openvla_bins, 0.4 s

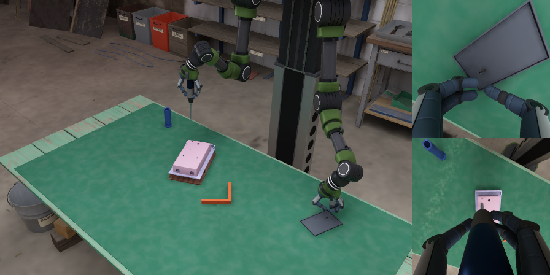R -78 -208 1911, 1 81 59, 98 12 -18, 26, tips 0 -20 144, 12 24 146, -12 21 146. L 517 309 1695, 12 80 59, -97 -2 23, 9, tips 0 14 129, 12 -12 130, -12 -13 130. Base. Camera 1231, -1 -84 -55

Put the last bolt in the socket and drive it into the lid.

128 128 128 128 128 128 22 128 128 128 128 128 128 128 128 128 130 145 136 128 130 129 19 128 128 128 128 128 128 128 128 128 128 128 128
